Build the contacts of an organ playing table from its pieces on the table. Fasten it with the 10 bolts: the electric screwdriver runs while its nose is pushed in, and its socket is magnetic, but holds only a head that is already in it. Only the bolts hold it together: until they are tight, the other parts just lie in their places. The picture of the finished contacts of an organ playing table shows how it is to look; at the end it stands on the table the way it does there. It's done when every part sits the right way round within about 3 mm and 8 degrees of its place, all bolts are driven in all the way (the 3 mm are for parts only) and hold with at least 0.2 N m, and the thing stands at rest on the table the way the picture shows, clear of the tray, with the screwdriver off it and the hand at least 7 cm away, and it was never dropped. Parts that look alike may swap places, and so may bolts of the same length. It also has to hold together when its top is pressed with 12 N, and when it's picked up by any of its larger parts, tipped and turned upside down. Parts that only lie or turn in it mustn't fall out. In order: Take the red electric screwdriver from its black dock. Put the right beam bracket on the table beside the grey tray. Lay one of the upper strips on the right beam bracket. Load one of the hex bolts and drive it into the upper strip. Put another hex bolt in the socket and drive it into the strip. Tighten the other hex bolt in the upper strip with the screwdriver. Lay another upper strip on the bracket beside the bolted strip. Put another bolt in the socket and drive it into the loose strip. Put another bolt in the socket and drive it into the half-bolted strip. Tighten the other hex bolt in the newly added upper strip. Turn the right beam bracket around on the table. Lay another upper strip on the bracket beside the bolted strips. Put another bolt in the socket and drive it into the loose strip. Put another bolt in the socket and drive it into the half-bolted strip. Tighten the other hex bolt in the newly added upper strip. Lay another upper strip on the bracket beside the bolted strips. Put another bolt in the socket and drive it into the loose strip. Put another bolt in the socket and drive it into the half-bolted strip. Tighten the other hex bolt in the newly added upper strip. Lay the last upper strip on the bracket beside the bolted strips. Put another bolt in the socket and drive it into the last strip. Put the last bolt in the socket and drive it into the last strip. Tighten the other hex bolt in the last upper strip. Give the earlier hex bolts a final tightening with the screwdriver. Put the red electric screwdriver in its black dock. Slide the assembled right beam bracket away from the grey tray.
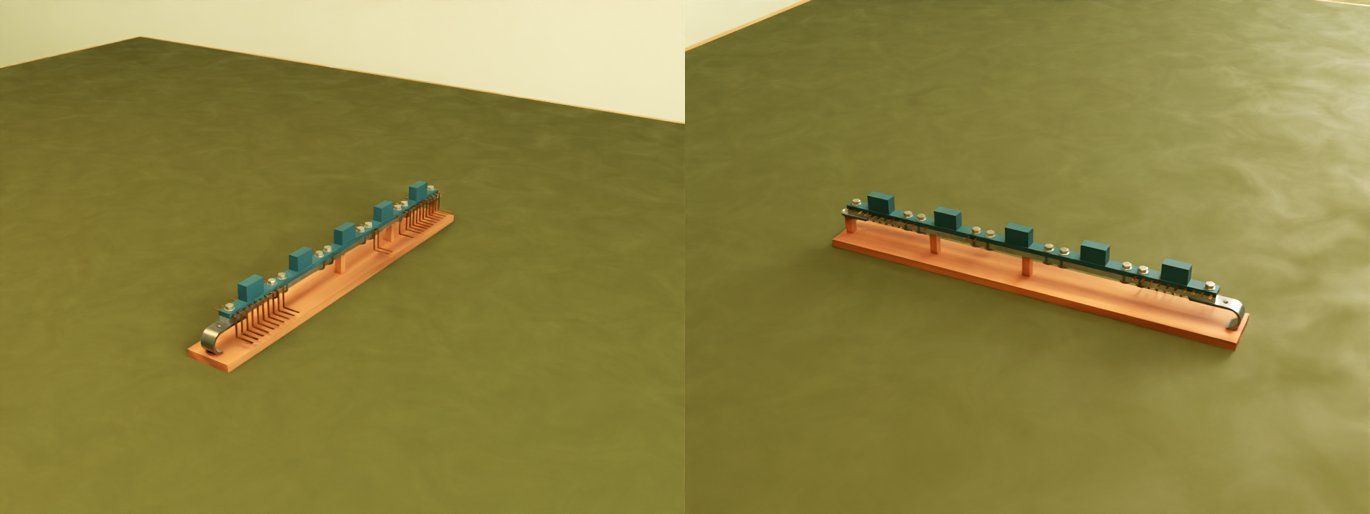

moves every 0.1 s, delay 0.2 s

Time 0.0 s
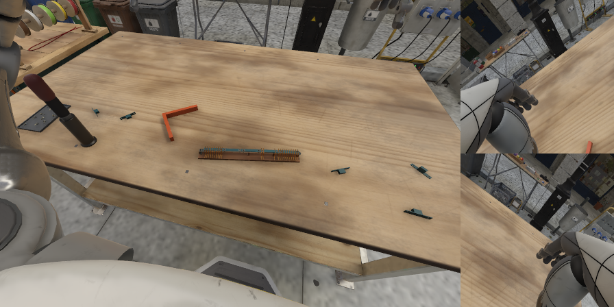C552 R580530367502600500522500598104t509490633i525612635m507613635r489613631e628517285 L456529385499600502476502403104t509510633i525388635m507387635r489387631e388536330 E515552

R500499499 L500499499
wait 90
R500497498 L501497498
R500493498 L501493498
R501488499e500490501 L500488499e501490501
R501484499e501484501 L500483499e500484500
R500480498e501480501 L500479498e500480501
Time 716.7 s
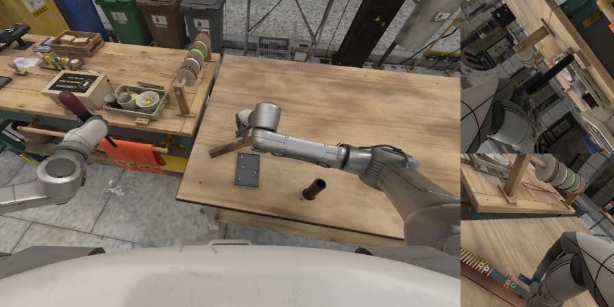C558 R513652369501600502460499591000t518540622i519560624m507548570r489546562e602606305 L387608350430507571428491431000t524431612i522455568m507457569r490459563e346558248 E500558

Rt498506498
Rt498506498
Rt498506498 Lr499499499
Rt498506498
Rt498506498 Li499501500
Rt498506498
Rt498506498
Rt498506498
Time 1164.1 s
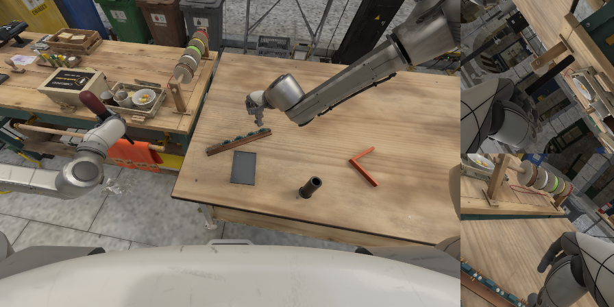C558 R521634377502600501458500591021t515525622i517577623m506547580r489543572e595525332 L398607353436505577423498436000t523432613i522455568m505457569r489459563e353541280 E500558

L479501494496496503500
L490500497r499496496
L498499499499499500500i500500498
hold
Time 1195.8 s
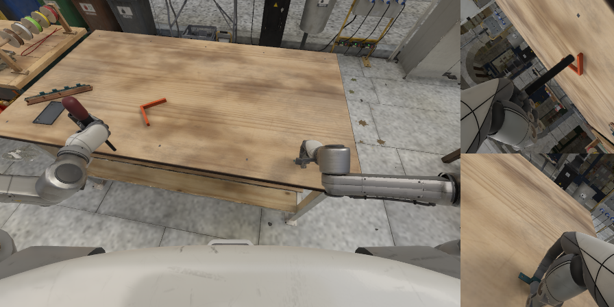C558 R573665343501600500510500599000t518541622i519561624m507548570r489545562e642584276 L386613349430505572428489431000t523432613i522455568m506457569r489459563e350541270 E500558

Rt500505498
Rt500505498 Lr500496496
Rt500505498
R501497499t500505498
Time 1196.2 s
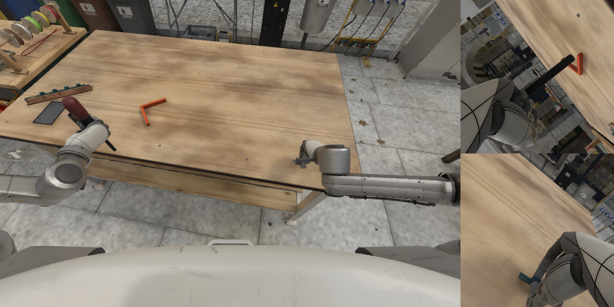C558 R573665343501600500510500599000t518541622i519561624m507548570r489545562e642584276 L386613349430505572428489431000t523432613i522455568m506457569r489459563e350541270 E500558

R501493499t500505498
R500486499t500505498
R500479499t500505499
R500476499t500505499e504484504
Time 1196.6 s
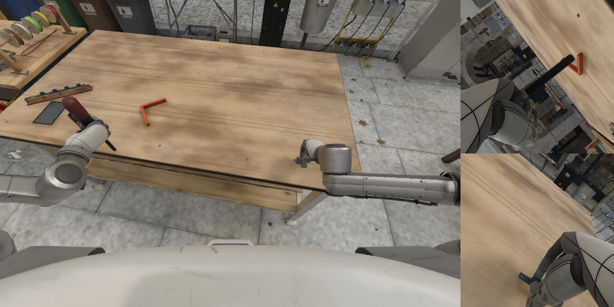C558 R573663343501600500510500599000t518541622i519561624m507548570r489545562e643583275 L386613349430505572428489431000t523432613i522455568m506457569r489459563e350541270 E500558

R501480499t500505498
R501487499t500505498
Rt500505498
Rt500505498 Li500500498
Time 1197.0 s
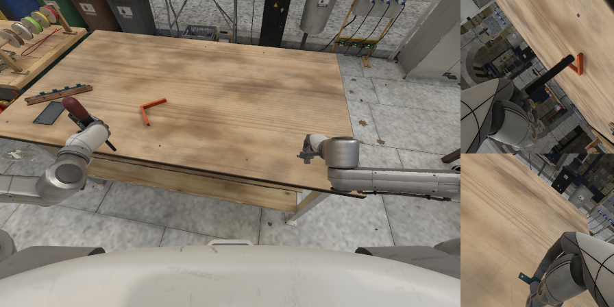C558 R573655343501600500510500599000t518541622i519561624m507548570r489545562e645577276 L386614349430505572428489431000t523432613i522455568m506457569r489459563e350542270 E500558

Rt500505498
Rt500505498
Rt500505499
Rt500505499 Lr500496497
Rt499505498
Rt500505498 B501502500
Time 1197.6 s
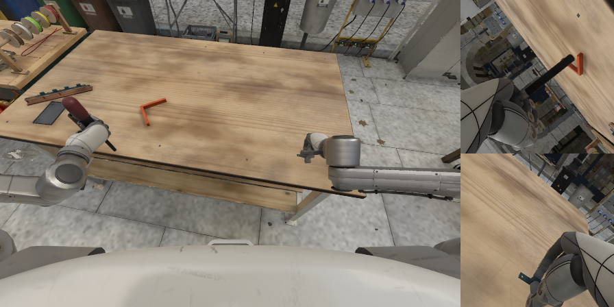C558 R573654343501600500510500599000t518541622i519561624m507548570r489545562e645577276 L386614349430505572428489431000t523432613i522455568m506457569r489459563e350542270 E500558

Rt500505498 B502506500
Rt499505498 B503511500
Rt499505498 Li500500499 B505516500
Rt499505498 B507520500
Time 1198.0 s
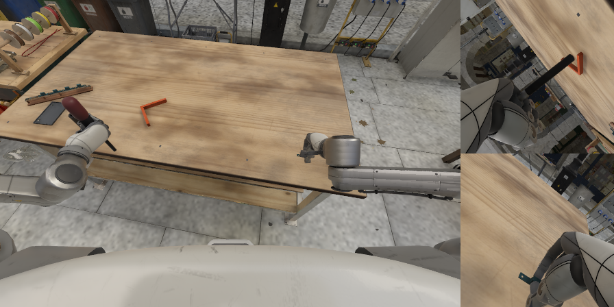C558 R573654343501600500510500599000t518541622i519561624m507548570r489545562e644577277 L386613349430505572428489431000t523432613i522455568m506457569r490459563e349542270 E500558

Rt499505499 B508525500
Rt499505499 Lr499497497 B509529500
Rt499505498 B510533500
Rt499505498 B511537500
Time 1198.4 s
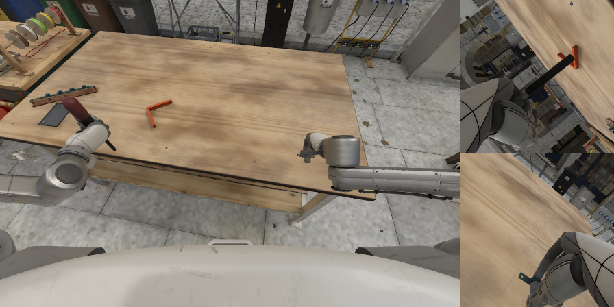C558 R571657342501600500509500600000t518541622i519561624m507548570r489545562e643579276 L384616345429505571429489430000t523432613i522455568m506457569r490459563e348544265 E500558

Rt499505498 B513541500
Rt499505498 B514545501
Rt499505498 B515548501
Rt499505498 B516551500
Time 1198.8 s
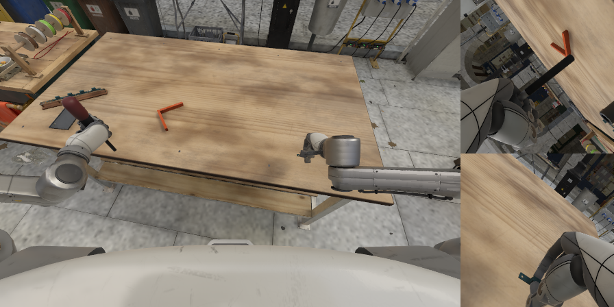C558 R573649343501600500511500599000t518541622i519561624m507548570r489545562e644572276 L386608351431505572428489432000t523432613i522455568m506457569r489459563e349536272 E500558

R500498499t499505498 B518555500
Rt499505499 B518558500
Rt499505499 B519560500
Rt499505498 B520562500
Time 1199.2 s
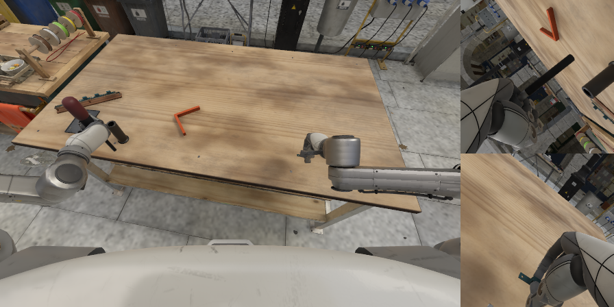C558 R570653344501600500510500600000t518541622i519561624m507548570r489545562e641575278 L383612349430505571429489431000t523432613i522455568m506457569r489459563e346540270 E500558

Rt499505498 B520565501
Rt499505498 B520567501
Rt499505498 Li499500499 B521568500
Rt499505498 B522569500
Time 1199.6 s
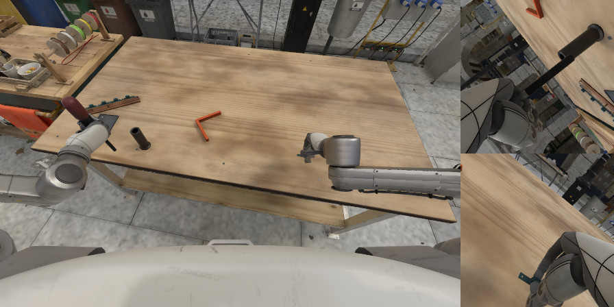C558 R571652342501600500510500599000t518541622i519561624m507548570r489545562e642574275 L384611348431505572428489431000t523432613i522455568m506457569r489459563e347539269 E500558

Rt499505498 B522570500
Rt499505498 B523571500
Rt499505498 B523571501
Rt499505499 B523572501
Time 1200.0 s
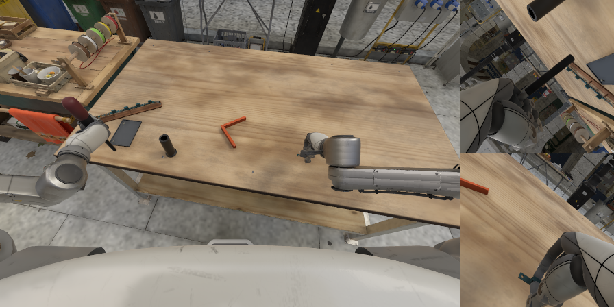C558 R570652343501600500510500599000t518541622i519561624m507548570r489545562e641575277 L383612350431505572428489431000t523432613i522455568m506457569r489459563e346540270 E500558

Rt499505499 B522571500
Rt499505498 Lr500496496 B522571500
Rt499505498 Li500500499 B522570500
Rt499505498 B522569500
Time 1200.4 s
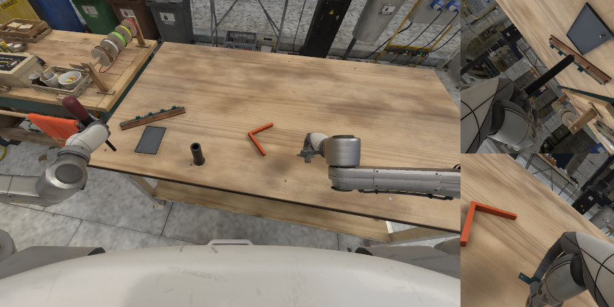C558 R566657343501600500510500599000t518541622i519561624m507548570r489545562e638580276 L379617350431506572428489431000t523432613i522455568m506457569r489459563e343545271 E500558

Rt499505498 B521567500
Rt499505498 B520566501
Rt499505498 B520564501
Rt499505498 B520562500
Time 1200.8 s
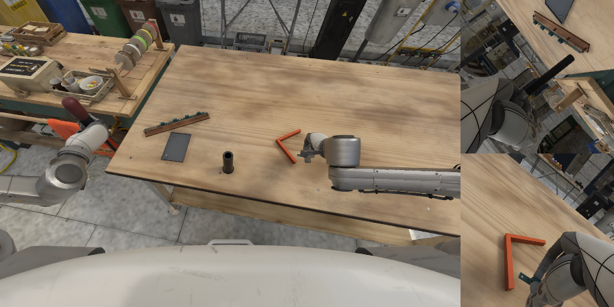C558 R568653344501600500510500599000t518541622i519561624m507548570r489545562e640576277 L381613350431506572428489431000t523432613i522455568m506457569r489459563e345541271 E500558

Rt499505499 B519559500
Rt499505499 B518557500
Rt499505498 Lm499492496 B517553500
Rt499505498 B515550500
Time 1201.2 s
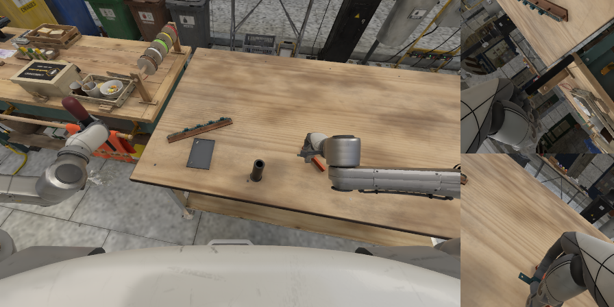C558 R565654343501600500509500600000t518541622i519561624m507548570r489545562e637577277 L378614348430506571429489431000t523432613i522455568m506457569r489459563e342542268 E500558

Rt499505498 B514547501
Rt499505498 B514544501
Rt499505498 Li500500498 B513539500
Rt499505498 B511535500
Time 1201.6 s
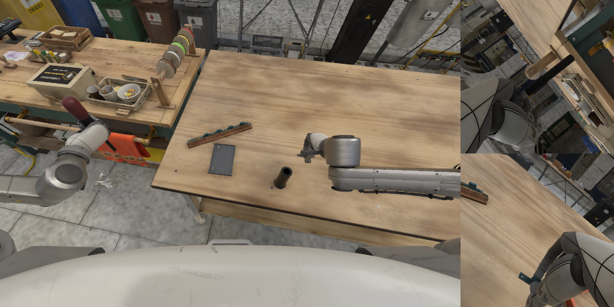C558 R572652341501600500509500600000t518541622i519561624m507548570r489545562e644575275 L385612345430506571429489431000t523432613i522455568m505456569r489459563e349540266 E500558

Rt499505498 Lm500493495 B510531500
Rt499505498 B509528500
Rt499505499 B507523500
Rt499505499 B505518500
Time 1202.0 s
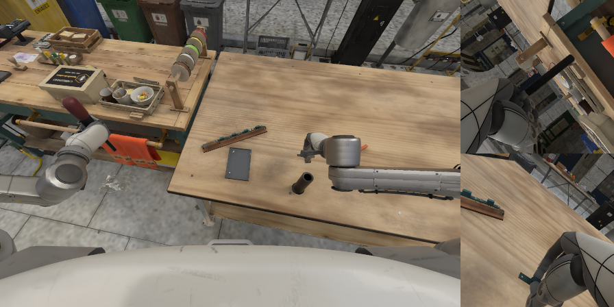C558 R570652341501600500509500600000t518541622i519561624m507548570r489545562e642575274 L383612345430506571429489431000t523432613i522455568m505457569r489459563e347540266 E500558

Rt499505498 B504514500
Rt499505498 Li500500499r499497497 B503510500
Rt499505498
Rt499505498 Lm500493495
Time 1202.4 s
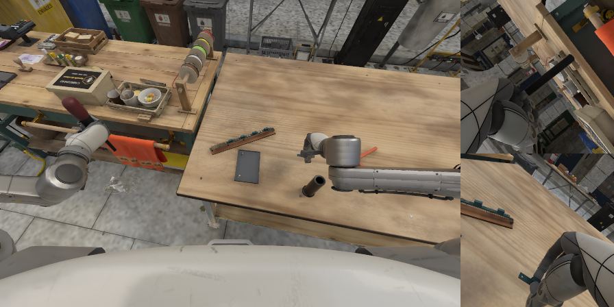C559 R568657343501600500510500599000t518541622i519561624m507548570r489545562e640579276 L381617349431506572428489431000t523432613i522455568m506457569r489459563e345544270 E500558

Rt499505498
Rt499505498
Rt499505498
Rt499505498
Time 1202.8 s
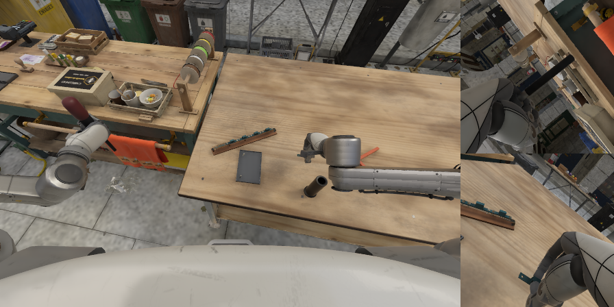C558 R574653341501600500510500599000t518541622i519561624m507548570r489545562e645576274 L387613348431505572428489431000t523432613i522455568m506457569r489459563e350541269 E500558

Rt499505499
Rt499505499 Lm501493496
Rt499505498i501494497
Rt499505498 Lr500496497
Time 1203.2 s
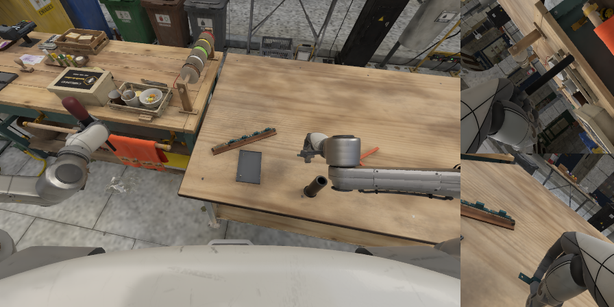C558 R573653341501600500510500599000t518541622i519561624m507548570r489545562e645576275 L386613348431506572428489431000t523432613i522455568m506457569r489459563e350541269 E500558

Rt499505498
Rt498505499
Rt498505499 Lm499493495
Rt498505498
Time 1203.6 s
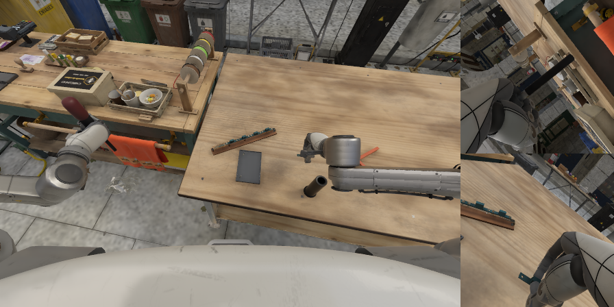C559 R569657343501600500510500599000t518541622i519561624m507548570r489545562e640580276 L382617349431505572428489431000t523432613i522455568m507457569r489459563e345545270 E500558

Rt499506498
Rt499506498
Rt499505498
Rt498505498
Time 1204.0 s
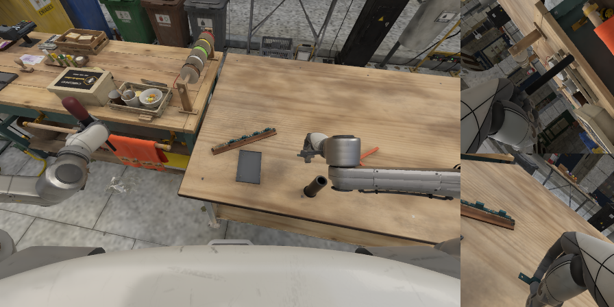C559 R569657343501600500510500599000t518541622i519561624m507548570r489545562e640580276 L382617349431505572428489431000t523432613i522455568m506457569r489459563e345545270 E500558

Rt498505498 Lr500497496
Rt498505499
Rt498506499
Rt498506498
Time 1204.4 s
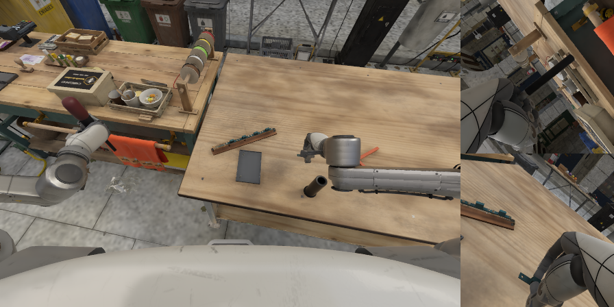C559 R569657343501600500510500599000t518541622i519560624m507548570r489545562e640580276 L382617349431505572428489431000t523432613i522455568m506457569r490459563e345545270 E500558

Rt498506498
Rt498505498
Rt498505498
Rt498505498
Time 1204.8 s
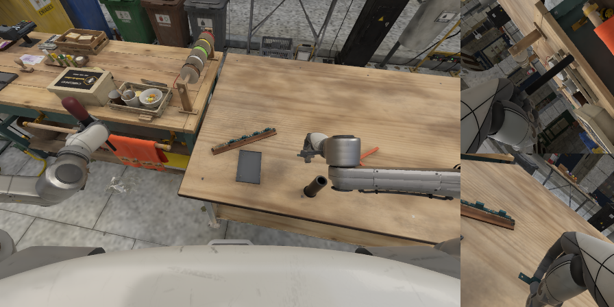C559 R569657343501600500510500599000t518541622i519561624m507548570r489545562e640580276 L382617349431505572428489431000t523432613i522455568m506457569r490459563e345545270 E500558

Rt498506498 Lr499496497
Rt498506498 Li499500499
Rt498506498
Rt498506498
Rt498506498
Rt498506498
Rt498506498
Rt498506498
Rt498506498
Rt498506498
Rt498506498 Li500500498
Rt498506498
Rt498506498
Rt498506498
Rt498506498i501495498
Rt498506498 Lr500497496
Rt498506498 Li500500499
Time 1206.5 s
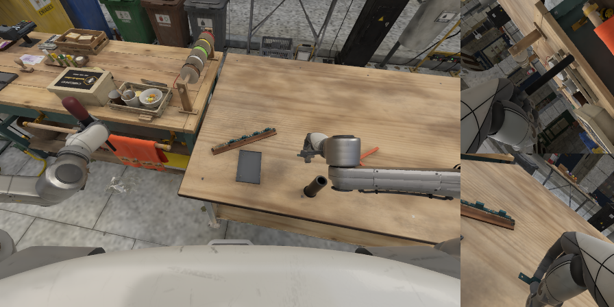C559 R569657343501600500510500599000t518541622i519561624m507548570r489545562e640580276 L382617349431505572428489431000t523432613i522455568m506457569r489459563e345545270 E500558

Rt498506498
Rt498506498
Rt498506498
Rt498506498
Rt498506498
R499499499t498506498
R493498501500498500500t498505498
R484497503500496500500t498505498
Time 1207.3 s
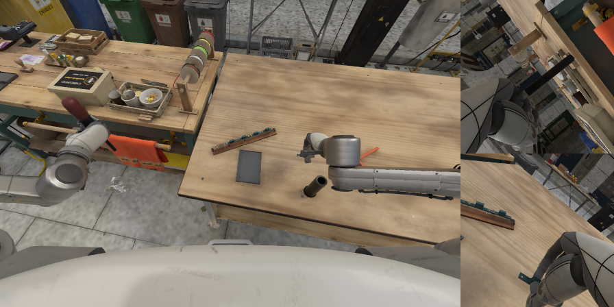C559 R569657343501600500510500599000t518541622i519561624m507548570r489545562e640580276 L382617349431505572428489431000t523432613i522455568m506457569r489460563e345545270 E500558

R470495505500494500500t498506498
R459493507500492500500t498506498
R452493509500491500500t498506498e475515533
R450493509500491500500t498505498 Lm500493496
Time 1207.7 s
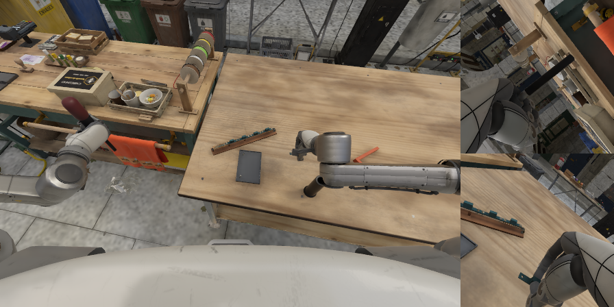C559 R559656345501600500503500600000t518541622i519561624m507548570r489545562e637583281 L382616349430505572428489431000t523432613i522455568m506457569r489460563e345545270 E500558

R449492509500492500500t498505498e468513535
R449492510501492501500t498506498 Lr499496497
R449494510501492501500t498506498e464511533
R450495510500492500500t498505498
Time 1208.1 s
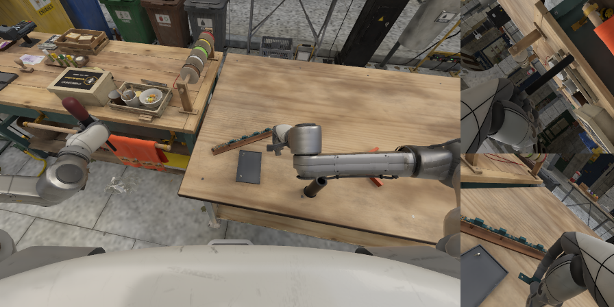C558 R542649348502600500490500600000t518541622i519561624m507548570r489545562e630586293 L386613348431506572428489431000t523432613i522455568m506457569r489459563e350541269 E500558

R449495510500492500500t498505498
R449496511500492501500t498505498e459505528
R450498510500492501500t498505498
R450499509501492500500t498505498 Lm500493495
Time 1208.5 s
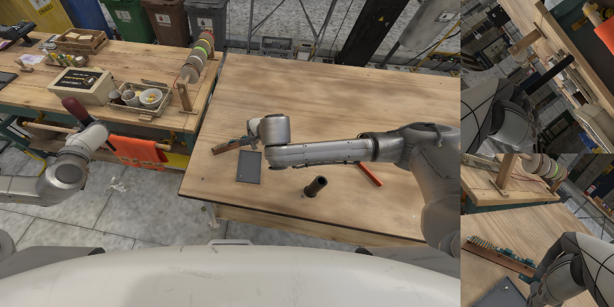C558 R519647353502600500479500598000t518541622i519561624m507548570r489545562e613590307 L386613348431506572428489431000t523432613i522455568m506457569r489459563e350541269 E500558

R453502508501492501500t498505498e460503519
R458505508501492501500t498505498
R470507506501494501500t498505498 Lr500496496
R482508503500496501500t498505498
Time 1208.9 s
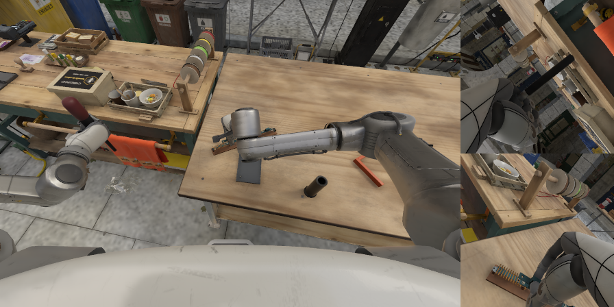C558 R498648357502600500467500594000t518541622i519561624m507548570r489545562e596591317 L387613348431506572428489431000t523432613i522455568m506457569r489459563e350541268 E500558

R493506501t498505498
R499504500t498505498
R501503499t498505498
R501502499t498505498
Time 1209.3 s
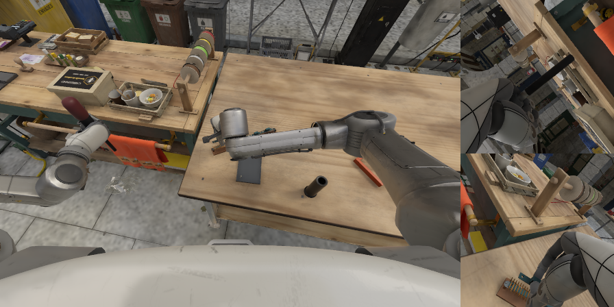C558 R490651359501600500462500592000t518541622i519561624m507548570r489545562e588593320 L387613347431506572428489431000t523432613i522455568m506457569r489459563e350541268 E500558

R501501499t498505498
Rt498505498
Rt498505498
Rt498505498
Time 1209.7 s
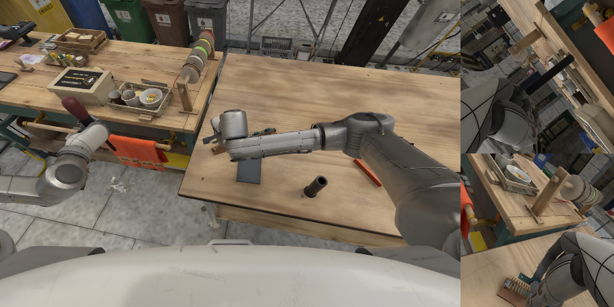C558 R490652359501600500462500593000t518541622i519561624m507548570r489545562e587594319 L387613348431506572428489431000t523432613i522455568m506457569r489459563e350541268 E500558

Rt498505498
Rt498505498
Rt498505498
Rt498505498
Rt498505498
Rt498505498
Rt498505498
Rt498505498
Rt498505498
Rt498505498
Rt498505498
Rt498505499
Rt498505499
Rt498505498i501494497
Rt498506498
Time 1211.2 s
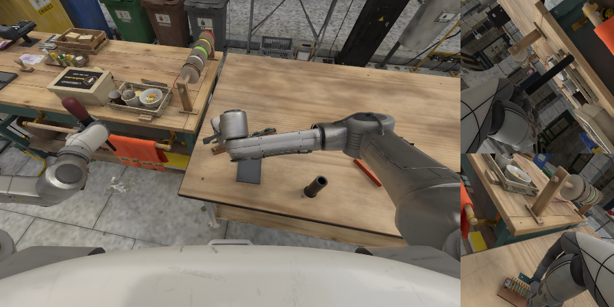C558 R490652359501600500462500593000t518541622i519561624m507548570r489545562e587594319 L387613348431506572428489431000t523432613i522455568m506457569r489459563e350541268 E500558

Rt498506498
Rt498505498
Rt498505498
Rt498505498
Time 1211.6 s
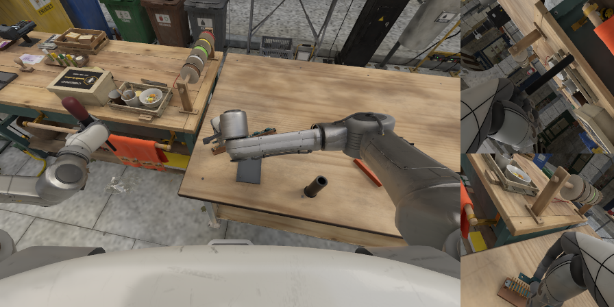C558 R490652359501600500462500593000t518541622i519560624m507548570r489545562e587594319 L387613348431506572428489431000t523432613i522455568m506457569r489459563e350541268 E500558

Rt498505498
Rt498506498 Lm499493495
Rt498506498
Rt498505499
Rt498505498
Rt498506498 Lr499497497
Rt498506498
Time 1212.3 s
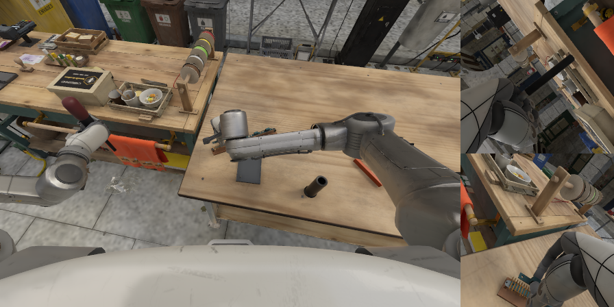C558 R490652359501600500462500593000t518541622i519560624m507548570r489545562e587594319 L387613348431506572428489431000t523432613i522455568m505457569r489459563e350541268 E500558

Rt498506498
Rt498506498 Lm500493495
Rt498506498
Rt498506498
Rt498506498
Rt498506498
Rt498506498
Rt498506498
Rt498506498 Lr500496496
Rt498506498 Lm501493495
Rt498506498i501495498
R501501499t498506498
R501503499t498506498
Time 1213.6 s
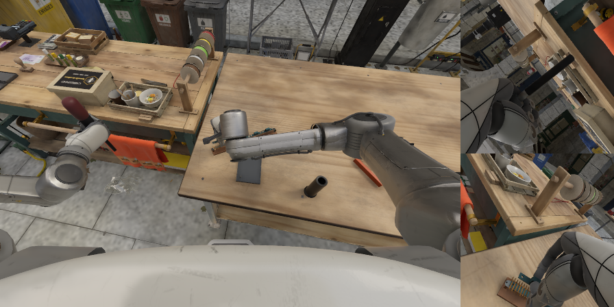C558 R490652359501600500462500593000t518541622i519560624m507548570r489545562e587594319 L387613348431506572428489431000t523432613i522455568m506457569r489459563e350541268 E500558

R501506499t498505498
R501509500501501500500t498505498 Lm499493496
R501510500t498505498
R500510499t498505498
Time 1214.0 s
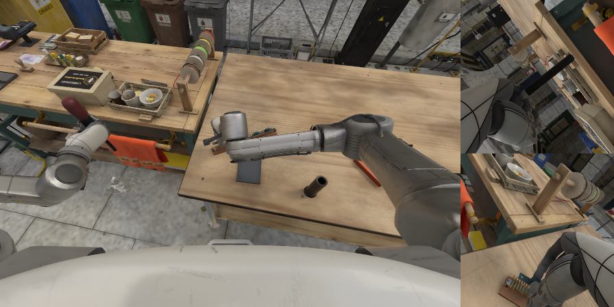C558 R490655359501600500462500593000t518541622i519561624m507548570r489545562e587595319 L387613348431506572428489431000t523432613i522455568m506457569r489459563e350541268 E500558

R501509499t498505498
R501507499t498505498e498502500 Lr500496497
R501505499t498505498
R501503499t498505498
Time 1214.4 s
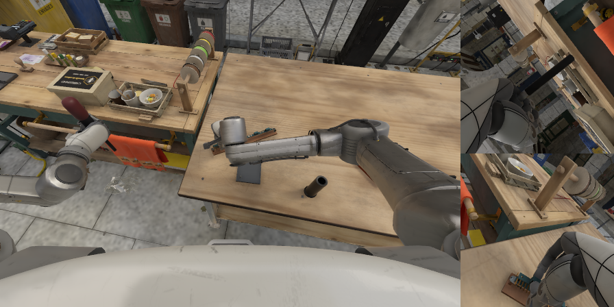C558 R490659359501600501463500593000t518541622i519561624m507548570r489545562e586598317 L387613348431506572428489431000t523432613i522455568m506457569r489459563e350541268 E500558

Rt498505498
Rt498505498
Rt498505498
Rt498505498
Rt498505498 Lm500493495
Rt498505498
Rt498505498
Rt498505498
Rt498505498 Lr499497496
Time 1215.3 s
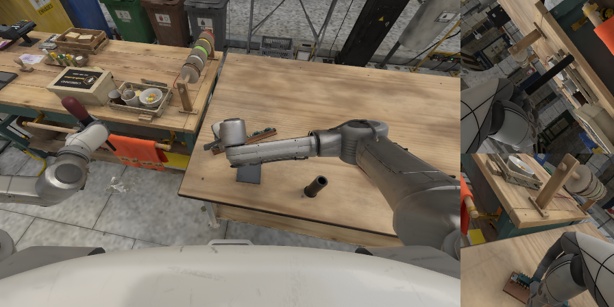C558 R490661359501600501463499593000t518541622i519561624m507548570r489545562e586598317 L387612348431506572428489431000t523432613i522455568m506457569r490459563e350540268 E500558

Rt498505499
Rt498505499
Rt498505498
Rt498506498
Rt498506498
Rt498505498
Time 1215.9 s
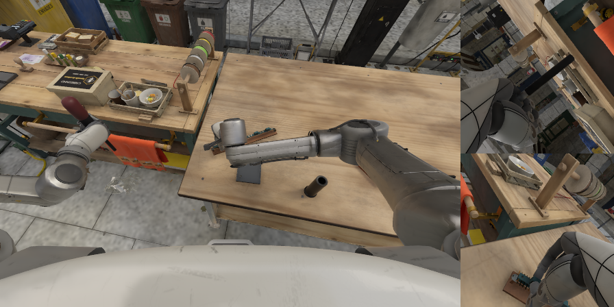C558 R490661359501600501463499593000t518541622i519561624m507548570r489545562e586598317 L387612348431506572428489431000t523432613i522455568m506457569r489460563e350540268 E500558

Rt498505498
Rt498505498i501494497
Rt498505498
Rt498505498 Lr500496497
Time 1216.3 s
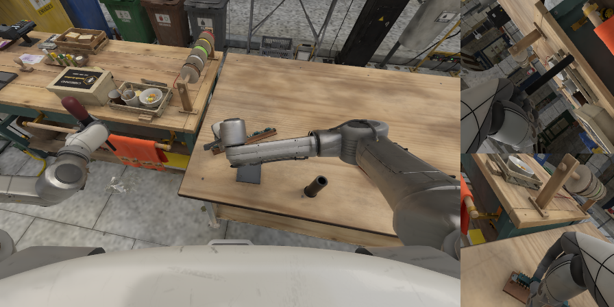C558 R490661359501600501463499593000t518541622i519561624m507548570r489545562e586598317 L387612348431506572428489431000t523432613i522455568m506457569r489460563e350540268 E500558

Rt498505498
Rt498505499
Rt498506499
Rt498506499
Rt498506498
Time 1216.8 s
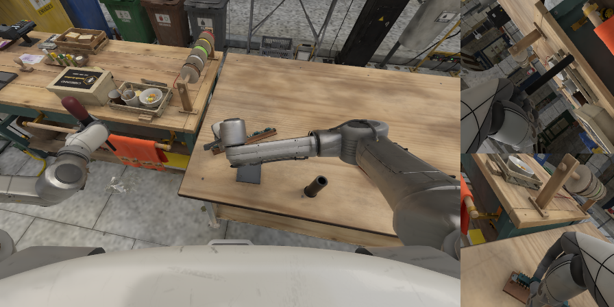C558 R490661359501600501463499593000t518541622i519560624m507548570r489545562e586598317 L387612348431506572428489431000t523432613i522455568m506457569r489459563e350540268 E500558

Rt498506498
Rt498506498
Rt498506498
Rt498506498 Lr499497497
